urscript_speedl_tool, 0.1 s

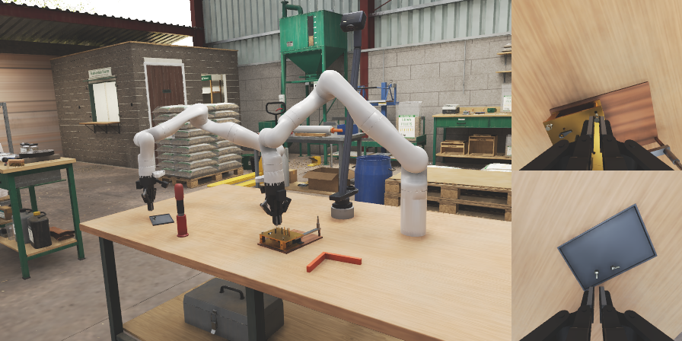R -519 469 1839, 0 100 0, -13 0 -99, 7. L 59 453 1480, 3 100 3, 88 -4 47, 7. Camera 1297, -1 18 98, 100 5 0

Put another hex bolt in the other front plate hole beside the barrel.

speedl(in_tool([0.000, 0.000, 0.000, 0.00, 0.00, 0.00]), a=5) # right
rq_move(230) # right
speedl(in_tool([-0.002, -0.004, 0.011, 0.00, 0.00, 0.00]), a=5) # left
rq_move(255) # left
